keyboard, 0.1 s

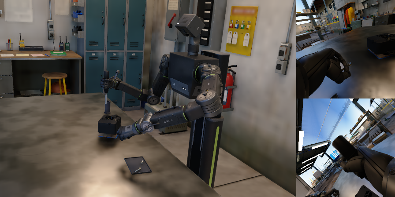R -212 412 1687, 39 -9 -92, -92 -15 -37, 0, tips 30 52 88, 16 29 62, 5 30 63, -7 23 59, -17 23 59. L -85 611 1345, -15 85 51, 99 16 3, 0, tips 16 -35 90, 16 -46 91, 5 -38 53, -9 -36 47, -18 -35 43. Base. Camera 699, 2 28 96, 100 -6 0

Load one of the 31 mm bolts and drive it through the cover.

R> d8 r5 s19 q2 L> a3 r2 w2 i4 q1
